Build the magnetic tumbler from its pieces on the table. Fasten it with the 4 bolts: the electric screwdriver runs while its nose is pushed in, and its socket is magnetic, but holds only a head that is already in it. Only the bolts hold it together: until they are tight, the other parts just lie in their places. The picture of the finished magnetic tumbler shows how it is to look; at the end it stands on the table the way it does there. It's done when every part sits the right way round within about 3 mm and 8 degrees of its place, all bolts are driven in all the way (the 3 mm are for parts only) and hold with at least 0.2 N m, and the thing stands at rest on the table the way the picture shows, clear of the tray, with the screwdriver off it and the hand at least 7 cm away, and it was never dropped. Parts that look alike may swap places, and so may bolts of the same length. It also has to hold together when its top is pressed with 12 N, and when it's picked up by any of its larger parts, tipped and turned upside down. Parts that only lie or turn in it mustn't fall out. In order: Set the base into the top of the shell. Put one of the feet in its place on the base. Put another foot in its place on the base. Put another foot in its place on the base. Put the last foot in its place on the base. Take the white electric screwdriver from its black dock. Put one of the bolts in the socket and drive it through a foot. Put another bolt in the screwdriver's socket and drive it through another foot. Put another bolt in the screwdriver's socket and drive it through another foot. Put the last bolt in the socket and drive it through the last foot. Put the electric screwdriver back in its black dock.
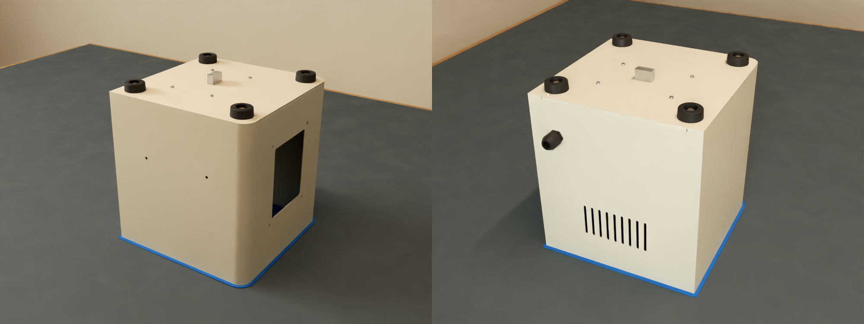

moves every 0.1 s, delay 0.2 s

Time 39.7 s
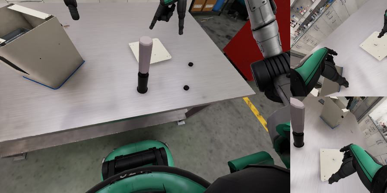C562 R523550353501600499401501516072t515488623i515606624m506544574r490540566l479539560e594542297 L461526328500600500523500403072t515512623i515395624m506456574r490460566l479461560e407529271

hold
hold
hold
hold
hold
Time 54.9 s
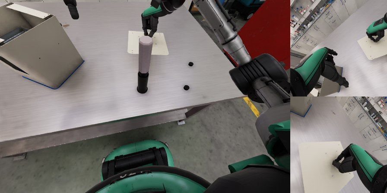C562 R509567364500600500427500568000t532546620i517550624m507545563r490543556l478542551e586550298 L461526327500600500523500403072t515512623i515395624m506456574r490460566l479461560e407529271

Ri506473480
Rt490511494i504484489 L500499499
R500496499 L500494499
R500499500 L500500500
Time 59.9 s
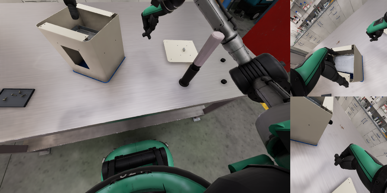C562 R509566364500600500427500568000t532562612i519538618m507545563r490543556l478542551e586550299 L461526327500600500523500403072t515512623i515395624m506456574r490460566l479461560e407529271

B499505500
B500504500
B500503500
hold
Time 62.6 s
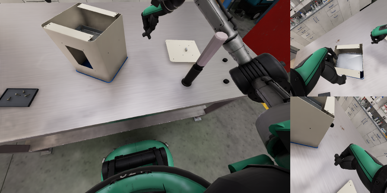C562 R509566364500600500427500568000t532562612i519538618m507545563r490543556l478542551e586550299 L442521326532594494520487403033t516489615i516425608m506456574r490460566l479461560e390528255

L446504498495500474500t500496501i501507498m500500499r500500499l500500499
L452508497496500477500t501488498i503515494m500500497r500500497l501500497e489511476
L461512498496500482500t502480493i504521490
L473512498497500488500t502479490i503516492m500500497r500500497l501499497
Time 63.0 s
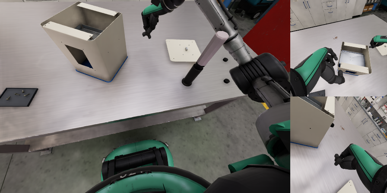C562 R509566364500600500427500568000t532562612i519538618m507545563r490543556l478542551e586550298 L422521325563577489513475404021t516480609i517431607m506456574r490460565l479461559e384535242

L486511499498500493500t500507501i497487506m500500502r500500502l500500502
L495507500499500496500i496482507r500500502l500500502
L498503500i497484506
L499501500m500500501r500500502l500500501
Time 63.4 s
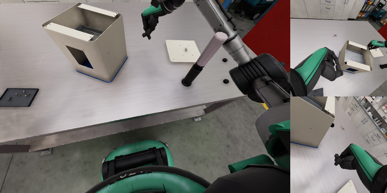C562 R509566364500600500427500568000t532562612i519538618m507545563r490543556l478542551e586550298 L413526324575565486509470405005t517468604i519439605m506457572r490460564l479461558e383538239

hold
L500500500
hold
hold
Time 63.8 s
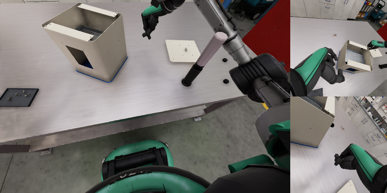C562 R509566364500600500427500568000t532562612i519538618m507545563r490543556l478542551e586550299 L412527324575565486508470405020t517478607i517429607m506457574r490460566l479461559e383538239

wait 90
B500496500
B500485500
B500469500
B500457500
B500453500
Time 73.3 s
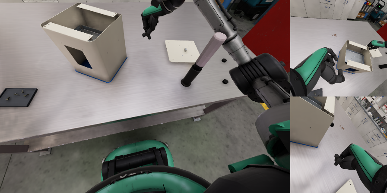C562 R509566364501600500427501568000t532562612i519538618m507545563r490543556l478542551e590550299 L412527324575564486508470405020t517478607i517429607m506457574r490460566l479461559e386538240

B500458500
B500470500
B500486500
hold
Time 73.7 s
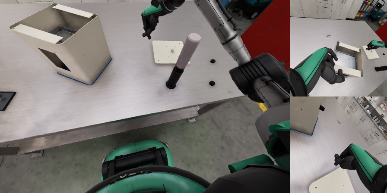C562 R508566364500600500427500568000t532562612i519538618m507545563r490543556l478542551e586550298 L412527324575565486509470405020t517478607i517429607m506457574r490460566l479461559e382538239

hold
hold
hold
hold
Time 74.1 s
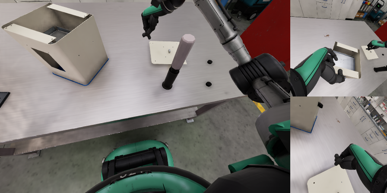C562 R509566364501600500427501568000t532562612i519538618m507545563r490543556l478542551e587550299 L412527324575564486508470405020t517478607i517429607m506457574r490460566l479461559e383538239

hold
hold
hold
hold
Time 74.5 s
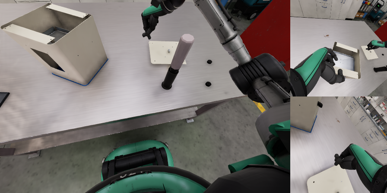C562 R509566364500600500427500568000t532562612i519538618m507545563r490543556l478542551e586550299 L412527324575565486508470405020t517478607i517429607m506457574r490460566l479461559e383538239

hold
hold
R500496499 L500496499
R500487499501500500500e494497497 L500488498501500500500e506496504
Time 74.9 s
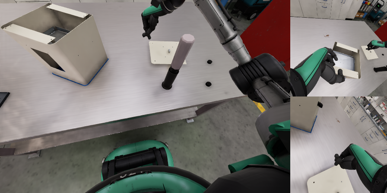C562 R509566364500600500427500568000t532562612i519538618m507545563r490543556l478542551e586550299 L412527324575565486508470405020t517478607i517429607m506457574r490460566l479461559e383538239

R500478499e489490493 L501479498e510490506
R500473498e488482491 L501474497e512481504
R501477498e488481490 L501477498e512479504
R500483500e489484491 L500483501e512483504
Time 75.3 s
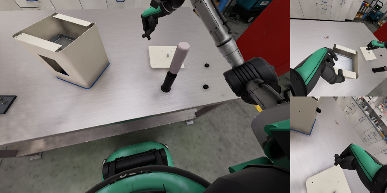C560 R508566368500600501426500568000t532562612i519538618m507545563r490543556l478542551e582554300 L411527327575565487509471405020t517478607i517429607m506457574r490460566l479461559e385542244

R500493502499500500500e490492493 L499492503
R500501502 L499500503499500500500e508500506
Re496505499 L500503502
hold
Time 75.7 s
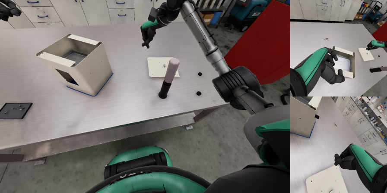C557 R506571372500600500426500568000t532562612i519538618m507545563r490543556l478542551e577559302 L410532332575564486509470405020t517478607i517429607m506457574r490460566l479461559e388546250

hold
R500498499
hold
hold
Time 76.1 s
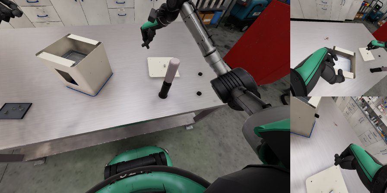C557 R506571372500600500426500568000t532562612i519538618m507545563r490543556l478542551e576559301 L410532332575565486509470405020t517478607i517429607m506457574r490460566l479461559e389547250

hold
R500499500t490509495
R501495500500501500500t488499501i502492494m500500502r500499502l500499501 L500496499
R504492499500503500500t485478509i498516504m500499506r500499504l501499503 L498494498501500500500
R512491499500507500500t486466512i496530507m500497509r500498508l501497506 L492494496503500501500
R522493499500512500500t487463512i496533507m500499509r500499505l501498507 L485497494505500502500
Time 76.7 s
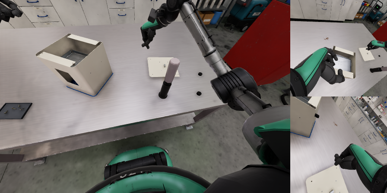C557 R507569372500600500428500569000t531560612i519540619m507544565r490542558l478541552e576559301 L410530331575565487509470405020t517478607i517429607m506457574r490460566l479461559e389546250

R531499498500516500500t489469508 L478502492507501502500
R537507498500520500500t495485502r500500502 L474508490509501502500
R540517499500523500500t497493501l500500501 L471515489511501502500
R538525500499525499500t498497500r500500502 L470519489512501503500
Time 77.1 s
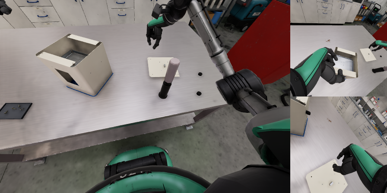C557 R519569371500600500446500584020t517523624i515573626m507543574r490541563l479539559e585560297 L401532328573568493509480402020t517478607i517429607m506457574r490460566l479461559e386548245

R531531500499524499500 L472520490511500503500
R523534500500522499500r500499501 L477520492509500502500
R515531500500518500500r500499501 L484519494507501502500
R508525500500514500500 L490517496506501502500
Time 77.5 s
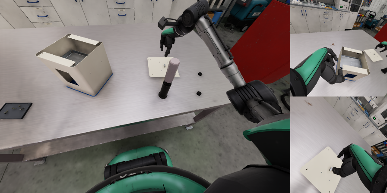C557 R533582372500600500478500598023t515520624i515573626m507543574r490541565l479539559e592565290 L389540324570571503508497400020t517478607i517429607m506457574r490460566l479461559e384554235

R504517500500509499500 L495511497504500501500
R501510500500504499500 L498505499502500500500
R500504500 L499502500
L500502500
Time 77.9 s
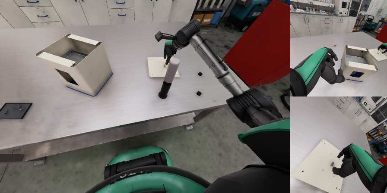C557 R536590372501600500493500600023t515520624i515573626m507543574r490540566l479539559e592568288 L386546323569572508508503400020t517478607i517429607m506457574r490460566l479461559e384557231

R500500500500500500500
L500500500
hold
hold
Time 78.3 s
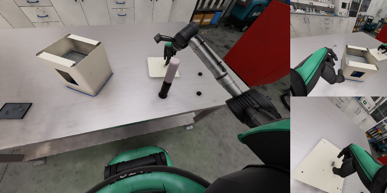C557 R535590372501600500493500600023t515520624i515573626m507543574r490540566l479539559e592569288 L386546324569572507508503400020t517478607i517429607m506457574r490460566l479461559e385557231

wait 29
R500501499
R501502499
R501505500
R500508500
R500510500
R501509500
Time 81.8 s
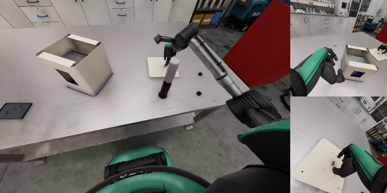C557 R536592372501600500493500600023t515520624i515573626m507543574r490540566l479539559e592569287 L386546324569572507508503400020t517478607i517429607m506457574r490460566l479461559e384557231

R501508500
R500506500
R500503500
hold
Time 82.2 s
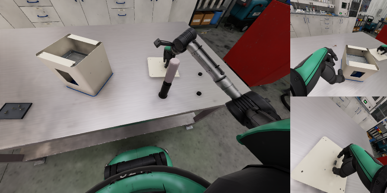C557 R536596372501600500493500600023t515520624i515573626m507543574r490540566l479539559e592570286 L386546324569572507508503400020t517478607i517429607m506457574r490460566l479461559e384557231

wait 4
R500500499
R500501499
R500503500
R500503500
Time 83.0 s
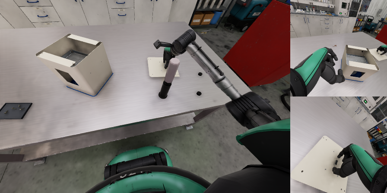C557 R536597372501600500493500600023t515520624i515573626m507543574r490540566l479539559e593570286 L386546324569572507508503400020t517478607i517429607m506457574r490460566l479461559e384557231

R500503500
R500503500
R500504500
R500500500
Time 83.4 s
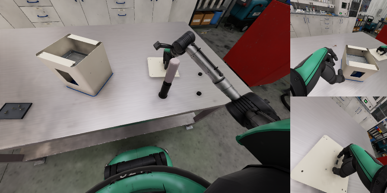C557 R536598372501600500493500600023t515520624i515573626m507543574r490540566l479539559e593571285 L386546324569572507508503400020t517478607i517429607m506457574r490460566l479461559e385557231

hold
hold
hold
Ri500501499
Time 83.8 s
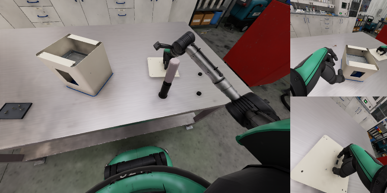C557 R536598372501600500493500600023t515520624i515573625m507543574r490540566l479539559e593571285 L386546324569572507508503400020t517478607i517429607m506457574r490460566l479461559e385557231

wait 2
R500500500
R500501500t500503499i500499500
Rt500510498i501492499m500500498r500500498l500500499
R500500500t501517497i502485498m500500497r500500497l501500497
R500501499t500497501i500501501m500500499r500500499l501500500
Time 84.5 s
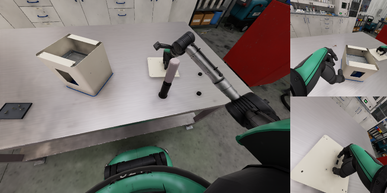C557 R536598372501600500493500600015t515526623i516570624m507543573r490540565l479539559e592571286 L386546324569572507508503400020t517478607i517429607m506457574r490460566l479461559e384557231

Ri499507502m500500502r500500502l500500502
Rt499489502i498511502r500500502l500500502
Rt499493501i498508501
R500502501t500498500i499507500
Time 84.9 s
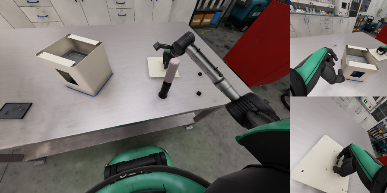C557 R536598372500600500493500600020t515522624i515570625m507543574r490540566l479539560e593571286 L386546324569572507508503400020t517478607i517429607m506457574r490460566l479461559e385557231

R500503501
R500504501t500501499i500505500
R500505500t500502500
R500500500
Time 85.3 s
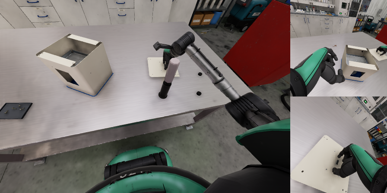C557 R536598372500600500493500600025t515519624i515574625m507543574r490540566l479539559e592571286 L386546324569572507508503400020t517478607i517429607m506457574r490460566l479461559e385557232

Ri500502501
hold
Ri500500501
Ri500499500
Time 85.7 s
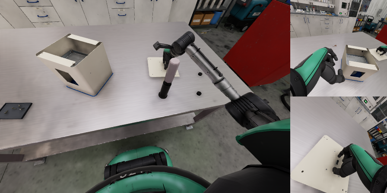C557 R536598372501600500493500600024t515521625i515576626m507543574r490540566l479539559e592571286 L386546324569572507508503400020t517478607i517429607m506457574r490460566l479461559e385557231

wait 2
R501502500i500498500
hold
Ri500498500
Ri500497499
Ri501497499
Ri501497499
Rt500499500
Ri500501501
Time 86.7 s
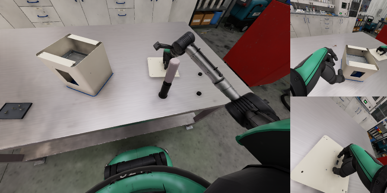C557 R536598372500600500493500600022t515521625i515572625m507543574r490540566l479539559e592571286 L386546324569572507508503400020t517478607i517429607m506457574r490460566l479461559e385557231

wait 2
Ri499502500
Rt500503500i499498500
Rt500506500i500495500
hold
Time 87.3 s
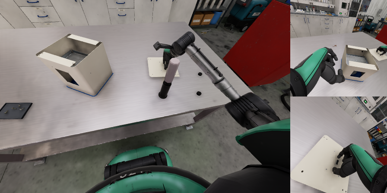C557 R536598372500600500493500600021t515521625i515572625m507543574r490540566l479539559e592571286 L386546324569572507508503400020t517478607i517429607m506457574r490460566l479461559e385557231

Rt500505500i500494500
Rt500505500i500494500
Rt500505500i500493500
Rt500505500i501492500
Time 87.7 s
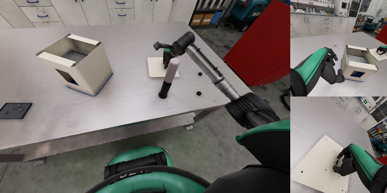C557 R536598372500600500493500600012t515528625i515568626m507543574r490540566l479539560e592571286 L386546324569572507508503400020t517478607i517429607m506457574r490460566l479461559e385557231

Rt500504500i501491499
R500501500t500499500i501491499
R500501500i501492499
Rt500509497i501492497
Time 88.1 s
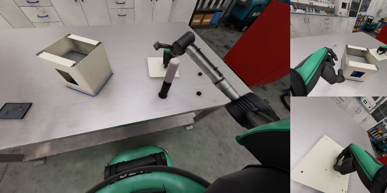C557 R536598372500600500493500600007t515530625i515561626m507543574r490540566l479539559e592571286 L386546324569572507508503400020t517478607i517429607m506457574r490460566l479461559e385557231

Rt502526491i504477490m500500497r500501498l500501498
Rt504539482i507465480r500500497l500500497
Rt505541479i508461476m500500497r500500497
Ri508461476m500500497r500500497l501500498
Rm500500497r500500497l501501498
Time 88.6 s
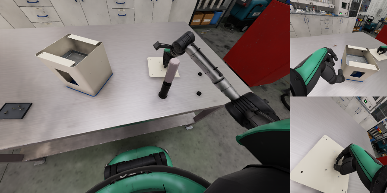C557 R536598372501600500493500600004t515533624i516559625m507543572r490540563l479539557e592571286 L386546324569572507508503400020t517478607i517429607m506457574r490460566l479461559e384557231

Rm500500497r500500497l501501498
Rm500500497r500500497l500500498
Rm500500497l500500498
Rm500500497r500501497l500500498
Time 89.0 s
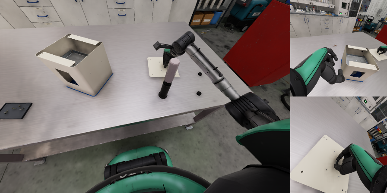C557 R536598372501600500493500600003t515533624i516559625m507544568r490540560l479540555e592571286 L386546324569572507508503400020t517478607i517429607m506457574r490460566l479461559e384557231

Rm500500497l500501498
hold
Rm500501498r499501499l500501499
Rl500501499
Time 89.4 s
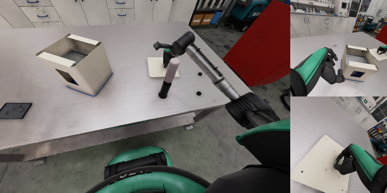C557 R536598372501600500493500600003t515533624i516559625m507544564r490541557l479541552e592571286 L386546324569572507508503400020t517478607i517429607m506457574r490460566l479461559e384557231

Rr500501499
Rt506540479r500502499
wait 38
R500500500
R500498500
R501495500
R501491500t507540479
R500488500
R500489500
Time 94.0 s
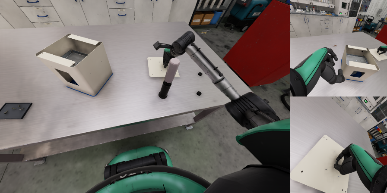C557 R536597372501600499493501600004t516533624i516559625m507545563r490543556l478542551e592570285 L386546323569572507507503400020t517478607i517429607m506457574r490460566l479461559e384557231

R500492499
Rt505540479
hold
hold
